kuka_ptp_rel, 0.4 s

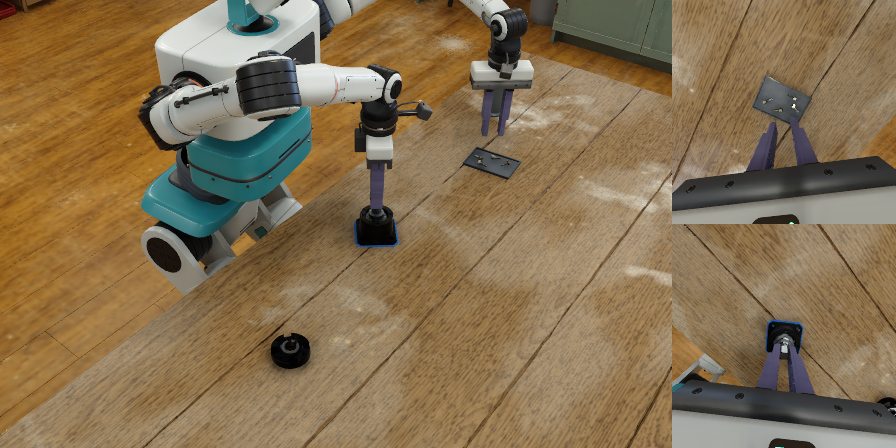R joints 123 14 -115 111 -63 66 55, 357 -24 90, 0 0 -100, 49 -87 0, 15. L joints 119 60 -123 97 -77 81 -27, 466 360 74, 0 1 -100, -86 -50 -1, 26. Torso joints 238. Base. Camera 850 -1059 982, -38 67 -64, 87 49 0

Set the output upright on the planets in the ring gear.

R: PTP_REL {A1 -0.13, A2 -0.04, A3 -0.14, A4 0.03, A5 -0.21, A6 -0.18, A7 0.05}
R: GRIP(25.6)
L: PTP_REL {A1 -0.01, A2 -0.03, A3 0.00, A4 -0.06, A5 0.03, A6 0.01, A7 -0.03}
